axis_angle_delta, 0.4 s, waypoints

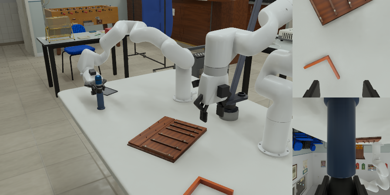R 543 -477 130, -3 97 -26, -100 -3 0, 37. L 399 306 251, -1 -2 -100, -100 0 1, 66. Camera 1018 978 688, -44 -81 -39, -88 48 -3

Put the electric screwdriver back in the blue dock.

right rotation: -0.01 0.98 -0.20 0.1; gripper: 6.6
left position: 0.0 0.0 0.0; rotation: 0.96 0.19 -0.20 0.1
